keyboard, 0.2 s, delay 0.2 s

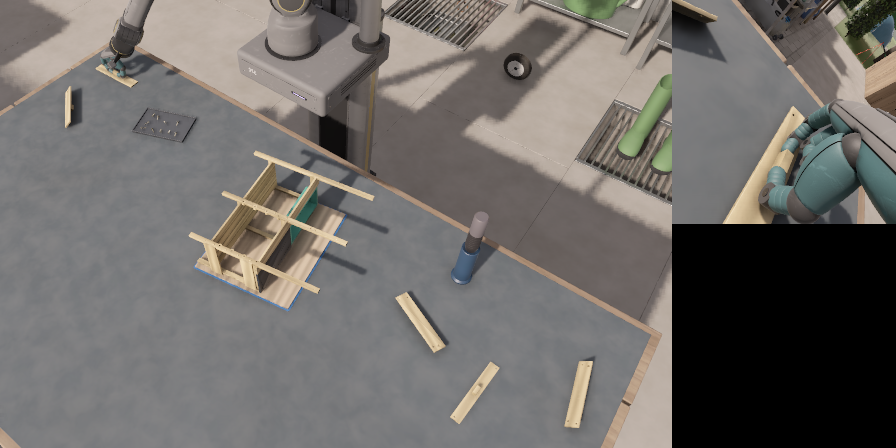R -632 1137 1371, 0 100 0, -83 0 56, 6, tips 15 26 90, 15 53 91, 5 38 53. Base. Camera 1138, 1 81 59, 100 -1 0

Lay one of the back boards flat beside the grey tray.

> r12 s1 x6
